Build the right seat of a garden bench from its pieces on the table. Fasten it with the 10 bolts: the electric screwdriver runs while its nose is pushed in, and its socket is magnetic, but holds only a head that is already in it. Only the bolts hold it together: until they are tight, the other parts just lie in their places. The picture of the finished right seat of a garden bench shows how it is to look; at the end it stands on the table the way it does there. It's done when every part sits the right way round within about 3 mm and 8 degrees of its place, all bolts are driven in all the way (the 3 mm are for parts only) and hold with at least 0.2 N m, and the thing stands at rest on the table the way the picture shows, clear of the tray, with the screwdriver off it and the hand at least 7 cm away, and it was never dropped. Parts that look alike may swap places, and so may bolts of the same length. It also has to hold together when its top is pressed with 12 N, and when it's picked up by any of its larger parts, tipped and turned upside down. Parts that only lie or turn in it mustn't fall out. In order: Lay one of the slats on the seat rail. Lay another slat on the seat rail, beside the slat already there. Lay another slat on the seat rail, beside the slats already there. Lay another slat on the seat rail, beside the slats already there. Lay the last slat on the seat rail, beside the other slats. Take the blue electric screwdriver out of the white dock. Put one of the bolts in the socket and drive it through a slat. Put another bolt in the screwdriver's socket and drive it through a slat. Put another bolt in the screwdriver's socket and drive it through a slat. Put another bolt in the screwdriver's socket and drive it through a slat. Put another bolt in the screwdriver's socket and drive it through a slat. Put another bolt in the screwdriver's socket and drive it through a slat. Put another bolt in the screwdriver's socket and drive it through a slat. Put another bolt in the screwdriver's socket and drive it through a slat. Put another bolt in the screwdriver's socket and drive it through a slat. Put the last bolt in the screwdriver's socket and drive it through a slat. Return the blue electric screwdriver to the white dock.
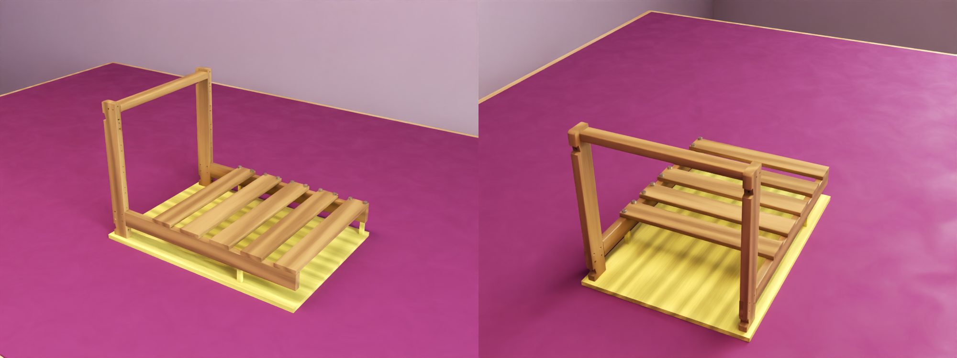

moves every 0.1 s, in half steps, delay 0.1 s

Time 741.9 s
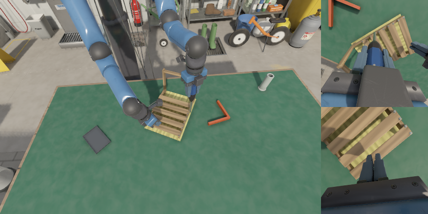C554 R481677352537591518560491421007e420608409 L525641370503600495410501457034e502596447

R444448496458464503500 L547478573485490491500
R445450494459462505500 L551478574483490490500
R449452492457462509500 L553476575483490490500
R449450492458460512500 L553474575482490491500
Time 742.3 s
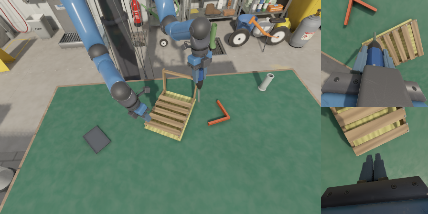C554 R469666351533594498579471446007e412618421 L536636386511598483413501450034e503610463

R448448494458460514500 L550474575482490491500
R445446494459462517500 L550474575484492492500
R442446495461464518500 L547474573485492493500
R445450494468468518500 L543474568487492494500
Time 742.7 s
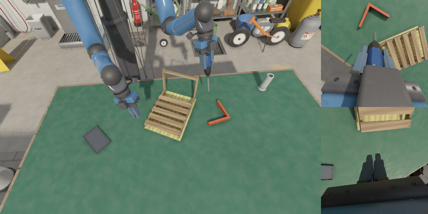C554 R458655350526594476593469482007e406622430 L547631403518594471417499445034e503618477

R451458496476474516500 L536478557490494494500
R464470497484484511500 L525486539493498496500
R480482497491492506500 L514494523
R489492498 L506496509
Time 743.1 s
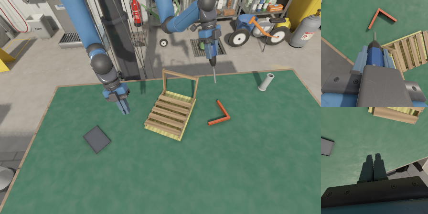C554 R448647349522591465597477502007e402624436 L554627414522591465419498442034e503621486

L502498501500498500500
R500500500
L499498502498500499500
hold
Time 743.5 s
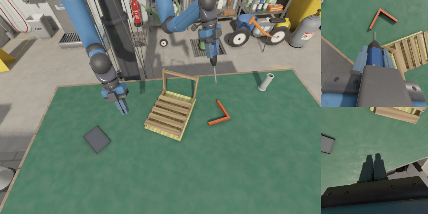C554 R448646349522591465597478503007e402624436 L554627414522591465419498441034e503621487

hold
hold
hold
hold
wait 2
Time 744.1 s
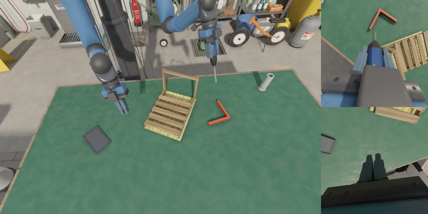C554 R448646349522591465597478503007e402624436 L554627415523591465419498442034e503621487

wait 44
B501502500
B506511500
B513523500
B520535499
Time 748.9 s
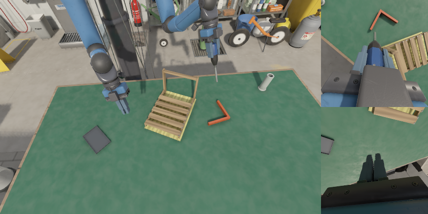C554 R450646349522591465597477503007e404624436 L556627415523591465419498442034e505621487

R513500501499500502500 B525543499
B528549500
B529551500
B528549499
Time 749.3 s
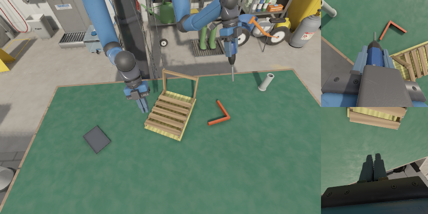C554 R474646349522591464597478503007e425624437 L581628415522591465419497442034e526621488

B525544499
B521536499
B515525499
B507513500
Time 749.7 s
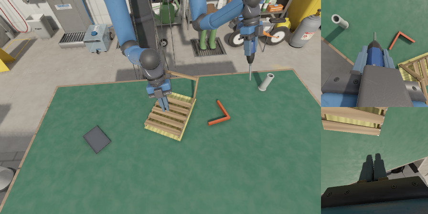C554 R495646350521591464598478503007e447624437 L602628416522591465419497442034e548621488

hold
hold
hold
L497496501
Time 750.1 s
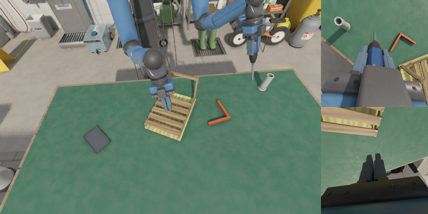C554 R496646350522591464597478503007e451624437 L603627416523591465419498442034e552621488

hold
hold
hold
hold
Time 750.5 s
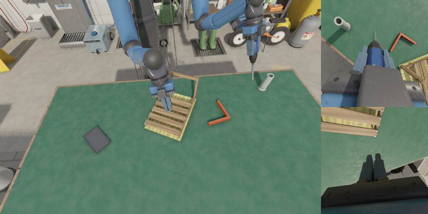C554 R497646350522591464598478503007e451624438 L604628416522591465419497442034e552621488

hold
hold
hold
hold
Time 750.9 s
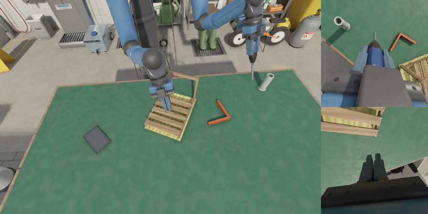C554 R496646350522591464597478503007e451624438 L603627416523591465419498442034e552621488

hold
hold
hold
hold
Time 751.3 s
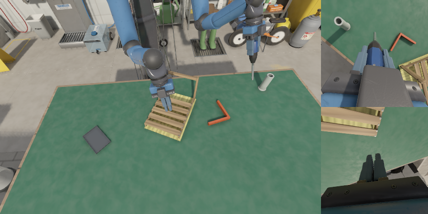C554 R497646350522591464597478503007e451624437 L603627416522591465419498442034e552621488

hold
hold
hold
hold
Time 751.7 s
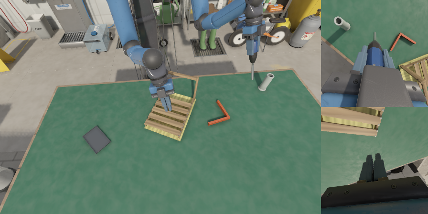C554 R496646350522591464597478503007e451624438 L603627416522591465419498442034e552621488

hold
hold
hold
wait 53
L508498502502500501500
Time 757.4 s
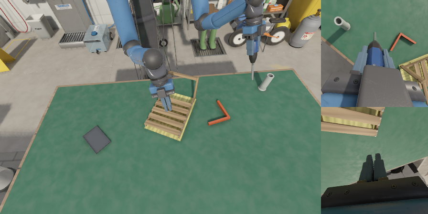C554 R496646350522591464597478503007e451624438 L603627416522591465419498442034e552621488

L520500505503500502500
L538502507506498506500
L556502508509496508500
L572504509515496509500
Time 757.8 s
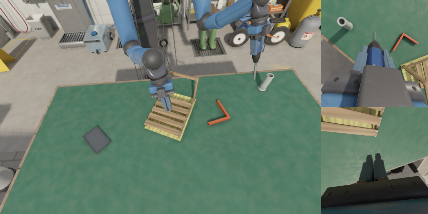C554 R496646350522591464597478503007e451624438 L609628417520593469419497441034e555620486

L583506510519496511500
L586504512519494511500
L585502514517492510500
L583502513517494510500
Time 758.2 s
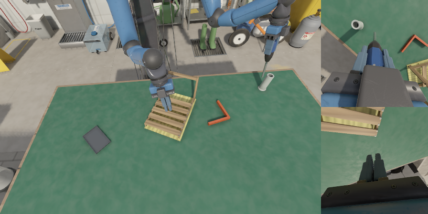C554 R496646350522591464597478503007e451624438 L628630419512598483422498438034e569612479

L581502514519494511500
L572502513519494511500
L559502510517496510500
L541500509512498507500
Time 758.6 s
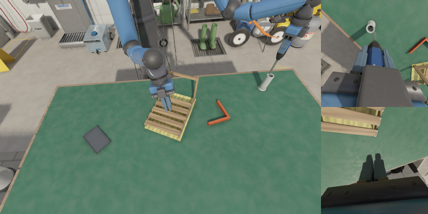C554 R496646350522591464597478503007e451624438 L644631422502600497425500434034e583600472

L525498506505500503500
hold
hold
L497496501
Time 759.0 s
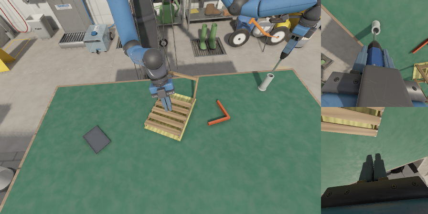C554 R497646350522591464597478503007e451624438 L649632423500600501425500434034e589593470

hold
hold
hold
hold
hold
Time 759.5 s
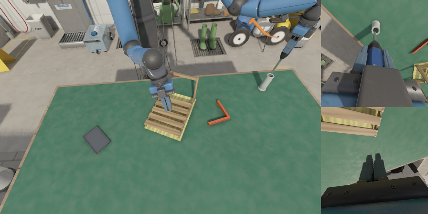C554 R497646350522591464597478503007e451624438 L649632423500600501425501434034e589594470

hold
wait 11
L499504497
L499516495
L497532493500498500500
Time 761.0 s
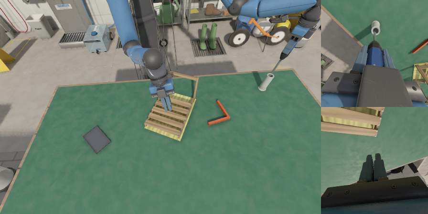C554 R496646350522591464597478503007e451624438 L649633422500600501425501434034e589594470

L499546495
L499556497
L498562499500500500500
L497566501
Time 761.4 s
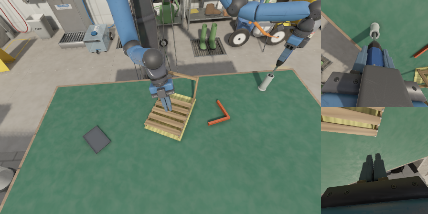C554 R496646350522591464597478503007e451624438 L649644421500600501425501433034e588595470

L498564503
L498554503
L499540502
L500528500
